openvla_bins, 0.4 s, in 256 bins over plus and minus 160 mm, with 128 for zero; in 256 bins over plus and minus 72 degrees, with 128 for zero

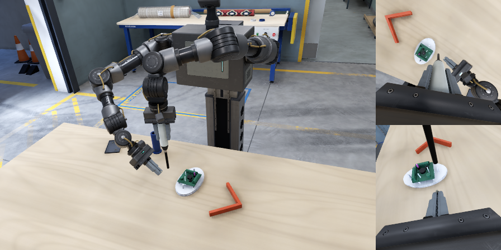R -127 202 1227, 73 68 3, -42 49 -76, 2. L -94 44 1089, 8 85 52, -99 2 13, 30. Base. Camera 865, -7 -85 -52

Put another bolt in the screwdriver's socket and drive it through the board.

119 125 112 113 147 101 0 102 128 132 128 122 124 47 128 128 128
